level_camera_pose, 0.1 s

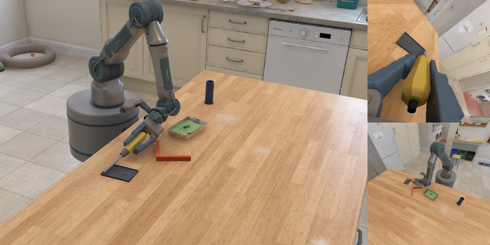R -183 851 1538, -58 30 -75, -76 -53 37, 30. Base. Camera 914, 1 44 90, 100 -3 0
R454713635442530425424447537030 B500500500

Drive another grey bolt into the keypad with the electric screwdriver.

R454713634441532425424446537021
